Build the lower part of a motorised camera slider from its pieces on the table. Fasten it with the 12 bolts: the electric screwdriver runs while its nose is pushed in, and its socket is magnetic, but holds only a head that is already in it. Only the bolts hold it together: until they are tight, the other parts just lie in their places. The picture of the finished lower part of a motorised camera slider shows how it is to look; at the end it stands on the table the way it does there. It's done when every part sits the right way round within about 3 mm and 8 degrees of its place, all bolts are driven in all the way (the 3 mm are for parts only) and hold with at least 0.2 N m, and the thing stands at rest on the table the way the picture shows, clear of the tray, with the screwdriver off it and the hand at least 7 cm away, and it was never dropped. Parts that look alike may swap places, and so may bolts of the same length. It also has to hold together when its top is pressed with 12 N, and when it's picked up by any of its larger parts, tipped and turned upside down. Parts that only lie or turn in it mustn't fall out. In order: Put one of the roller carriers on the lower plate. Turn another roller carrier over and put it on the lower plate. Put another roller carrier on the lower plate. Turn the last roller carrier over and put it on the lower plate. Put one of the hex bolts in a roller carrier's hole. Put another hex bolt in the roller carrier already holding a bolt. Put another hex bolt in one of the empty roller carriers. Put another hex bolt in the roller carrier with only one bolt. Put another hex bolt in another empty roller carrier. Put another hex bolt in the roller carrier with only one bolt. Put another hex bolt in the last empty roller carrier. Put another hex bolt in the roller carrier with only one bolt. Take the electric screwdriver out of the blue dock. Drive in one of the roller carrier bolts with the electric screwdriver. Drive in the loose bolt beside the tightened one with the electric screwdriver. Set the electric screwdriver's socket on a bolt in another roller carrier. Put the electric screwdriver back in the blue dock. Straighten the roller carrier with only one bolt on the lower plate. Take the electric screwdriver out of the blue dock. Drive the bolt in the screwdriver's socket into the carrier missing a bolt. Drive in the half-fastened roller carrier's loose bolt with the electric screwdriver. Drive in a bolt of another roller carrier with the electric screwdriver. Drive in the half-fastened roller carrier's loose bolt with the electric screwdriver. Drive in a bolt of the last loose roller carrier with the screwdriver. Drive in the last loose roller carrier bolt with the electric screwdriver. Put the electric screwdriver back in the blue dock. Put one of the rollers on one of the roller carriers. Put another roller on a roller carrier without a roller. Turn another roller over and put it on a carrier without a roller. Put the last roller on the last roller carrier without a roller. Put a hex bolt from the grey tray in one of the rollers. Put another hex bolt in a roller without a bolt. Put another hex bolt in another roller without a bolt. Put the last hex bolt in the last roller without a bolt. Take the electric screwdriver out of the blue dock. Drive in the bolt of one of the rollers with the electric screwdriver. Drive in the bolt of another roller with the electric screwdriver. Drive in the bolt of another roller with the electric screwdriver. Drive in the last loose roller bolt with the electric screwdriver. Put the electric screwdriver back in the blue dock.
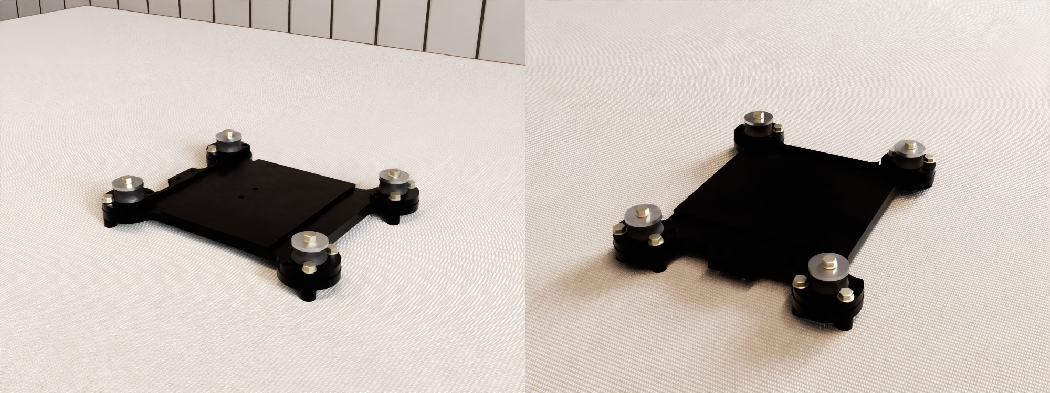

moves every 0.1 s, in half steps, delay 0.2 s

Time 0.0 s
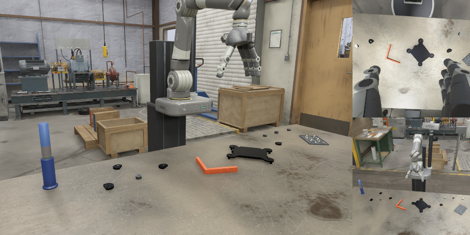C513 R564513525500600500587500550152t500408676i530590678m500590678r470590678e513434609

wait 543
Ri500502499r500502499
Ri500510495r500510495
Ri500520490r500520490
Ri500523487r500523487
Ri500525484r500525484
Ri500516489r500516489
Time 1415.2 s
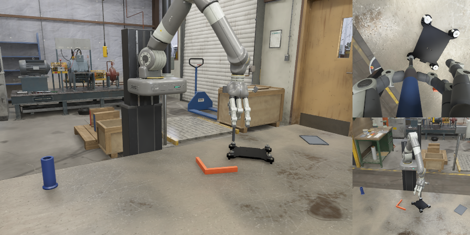C513 R569568548499600500507500400022t500474657i530594676m500520660r470594676e517422578

hold
hold
hold
hold
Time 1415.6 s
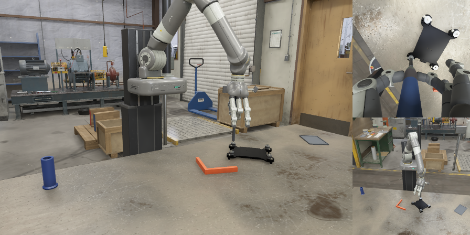C513 R569568548499600500507500400022t500474657i530594676m500520660r470594676e517422578

hold
hold
hold
hold
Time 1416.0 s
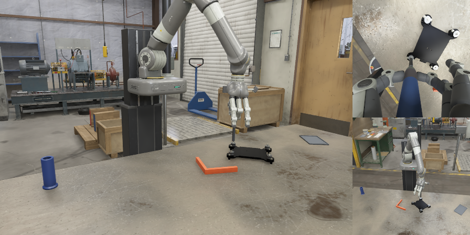C513 R569568548499600500507500400022t500474657i530594676m500520660r470594676e517422578

hold
hold
hold
hold
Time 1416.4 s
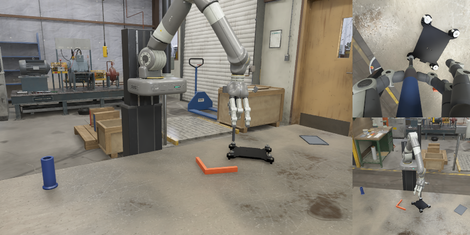C513 R569568548499600500507500400022t500474657i530594676m500520660r470594676e517422578

hold
hold
hold
hold
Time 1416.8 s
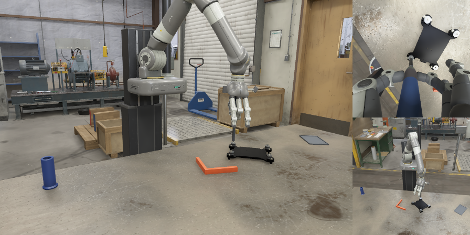C513 R569568548499600500507500400022t500474657i530594676m500520660r470594676e517422578

hold
hold
hold
hold
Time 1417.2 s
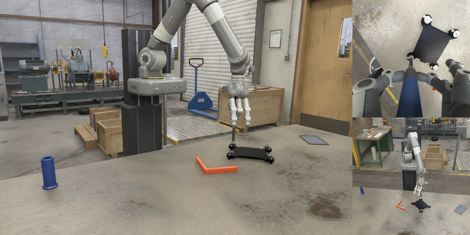C513 R569568548499600500507500400022t500474657i530594676m500520660r470594676e517422578

hold
hold
hold
hold
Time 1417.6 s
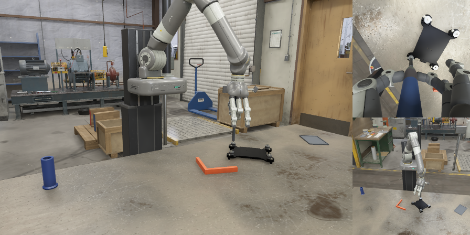C513 R569568548499600500507500400022t500474657i530594676m500520660r470594676e517422578

hold
hold
hold
hold
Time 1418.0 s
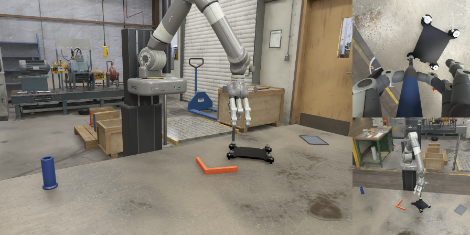C513 R569568548499600500507500400022t500474657i530594676m500520660r470594676e517422578

hold
hold
hold
hold
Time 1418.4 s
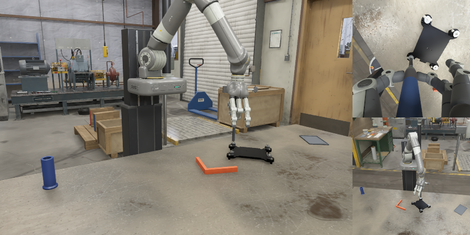C513 R569568548499600500507500400022t500474657i530594676m500520660r470594676e517422578

R498500501
R498496501
R497492500
R499488498
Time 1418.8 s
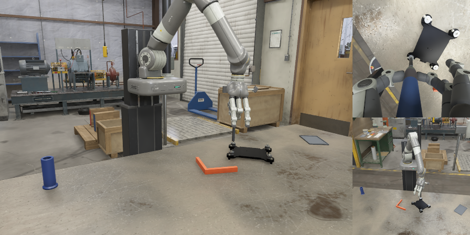C513 R569568548498600501507501400023t500474657i530594676m500520660r470594676e516422579

R496484498
R493486498
R489488499
hold
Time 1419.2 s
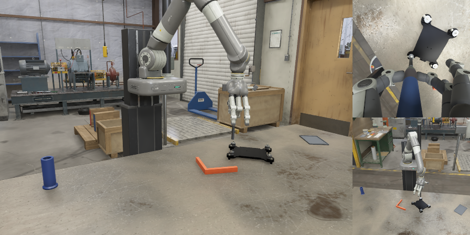C513 R568566548498600501507501400023t500474657i530594676m500520660r470594676e515421579

hold
hold
hold
hold
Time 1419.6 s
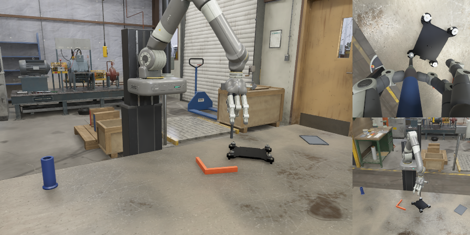C513 R567565548498600501507501400023t500474657i530594676m500520660r470594676e514420580

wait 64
R502498499501500502500
R510500494505500506500
R521502490509500511500
R527504488510500515500
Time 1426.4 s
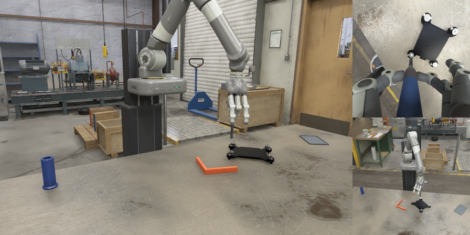C513 R568565547496600502507503400023t500474657i530594676m500520660r470594676e515421578

R527506488510500515500
R522508492508500512500
R515508493505500506500
R507506496503500503500
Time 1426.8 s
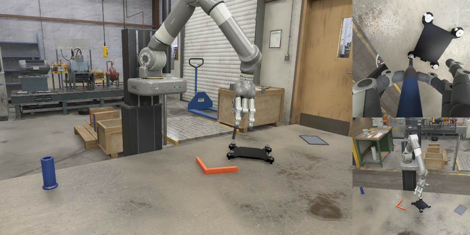C513 R573567545485598510506511401023t500474657i530594676m500520660r470594676e523428574

R502504499
hold
hold
hold
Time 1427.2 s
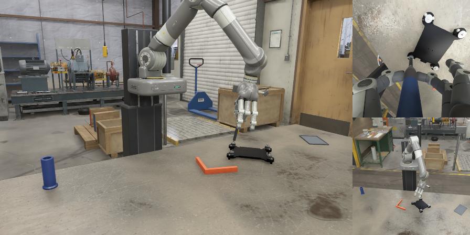C513 R574568544484598511506512401023t500474657i530594676m500520660r470594676e525430572

hold
hold
hold
hold
Rm500475486
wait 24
R497498500
hold
hold
hold
hold
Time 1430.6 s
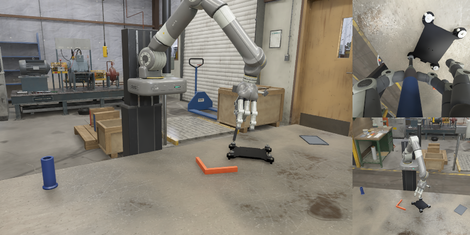C513 R574568544484598511506512401022t500474657i530594676m500520660r470594676e525430573

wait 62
R500500500
hold
hold
hold
hold
hold
hold
hold
hold
hold
hold
hold
hold
hold
hold
hold
hold
hold
hold
hold
hold
hold
hold
hold
hold
hold
hold
hold
hold
hold
hold
hold
hold
hold
hold
hold
hold
hold
hold
hold
hold
hold
hold
hold
hold
hold
hold
hold
hold
hold
hold
hold
hold
hold
hold
hold
hold
hold
hold
hold
hold
hold
R500500500
R500504500
hold
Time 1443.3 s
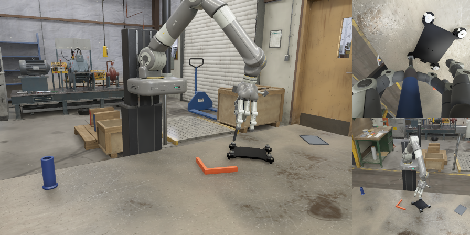C513 R574568544484598511506512401022t500474657i530594676m500520660r470594676e525430572

R500500500t500515492
R500500500
hold
hold
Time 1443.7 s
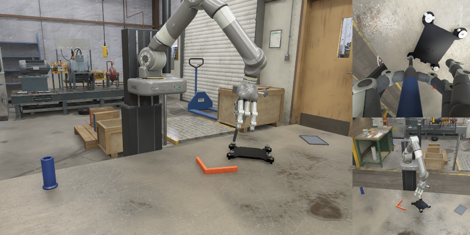C513 R574569544484598511506512401022t500474657i530594676m500520660r470594676e525431572

hold
hold
hold
hold
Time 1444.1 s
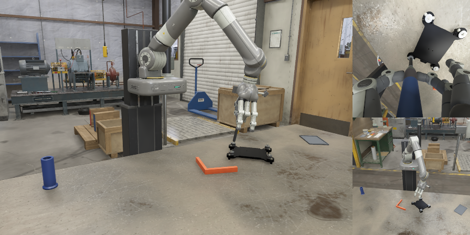C513 R574569544484598511506512401022t500474657i530594676m500520660r470594676e525431572

hold
hold
hold
hold
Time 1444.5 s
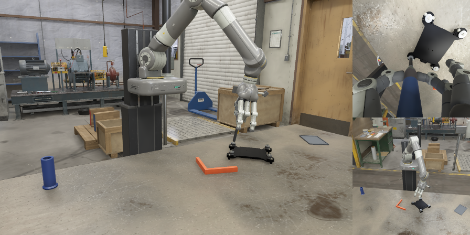C513 R574569544484598511506512401022t500474657i530594676m500520660r470594676e525431572

hold
hold
hold
hold
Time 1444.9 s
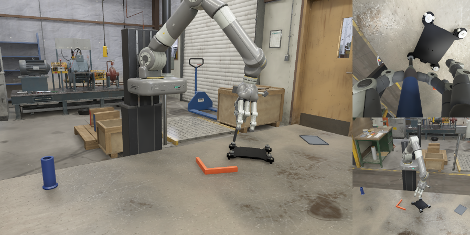C513 R574569544484598511506512401022t500474657i530594676m500520660r470594676e525431572

hold
hold
hold
hold
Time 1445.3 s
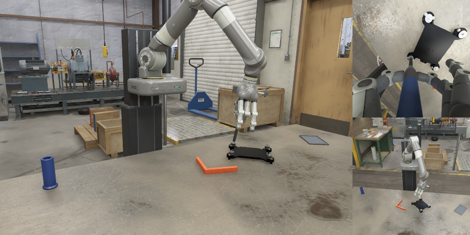C513 R574569544484598511506512401022t500474657i530594676m500520660r470594676e525431572

hold
hold
hold
hold
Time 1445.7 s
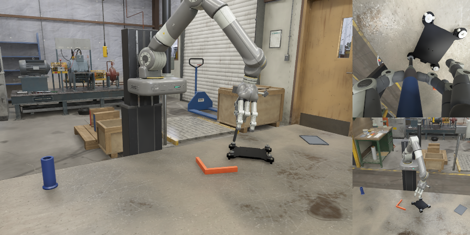C513 R574569544484598511506512401022t500474657i530594676m500520660r470594676e525431572

hold
hold
hold
hold
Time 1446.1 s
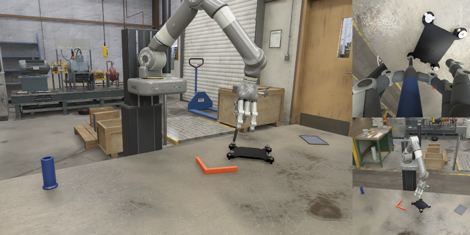C513 R574569544484598511506512401022t500474657i530594676m500520660r470594676e525431572

hold
hold
hold
hold
